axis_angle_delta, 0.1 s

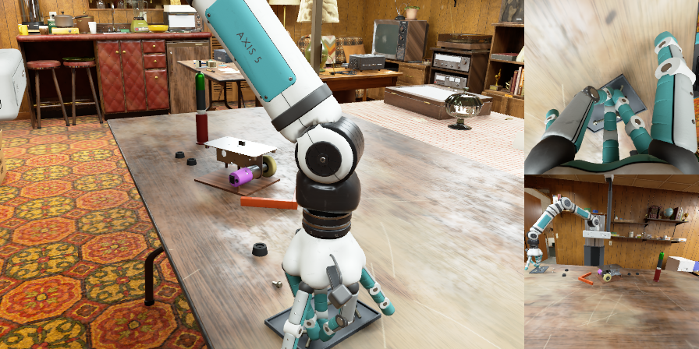R 507 -427 30, 0 -1 -100, -25 97 -1, 0, tips 0 -7 147, 91 -30 144, 6 3 150, -6 3 150, -101 -32 140. Base. Camera 230 -858 437, 38 86 -35, 92 -40 0

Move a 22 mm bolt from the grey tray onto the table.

position: 0.2 0.1 1.0; rotation: 0.01 0.01 -1.00 7.5; gripper: 1.3; thumb: 0.0 -0.9 0.0; index: 1.7 -0.6 -1.1; middle: 0.4 1.1 -0.3; ring: -0.4 1.1 -0.3; little: -0.9 -0.3 -0.7
base: 0.0 0.0 0.0
